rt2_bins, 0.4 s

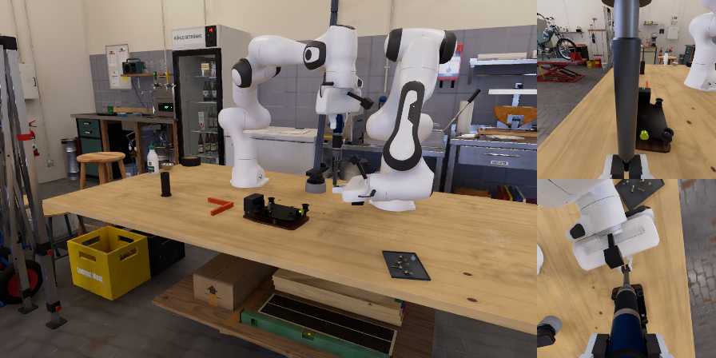R 464 231 1129, 0 0 -100, 97 -26 0, 30. L 463 239 921, 9 -98 -15, -100 -9 0, 4. Camera 1516 540 1229, -86 -45 -25, -47 88 0

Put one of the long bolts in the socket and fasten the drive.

0 128 128 128 128 128 128 255 128 128 128 128 128 128 204
